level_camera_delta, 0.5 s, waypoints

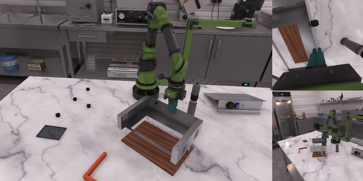R 173 525 679, 0 100 0, 64 0 77, 5. Camera 666, 1 53 85, 100 -2 0

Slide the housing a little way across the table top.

R484500520500500500495
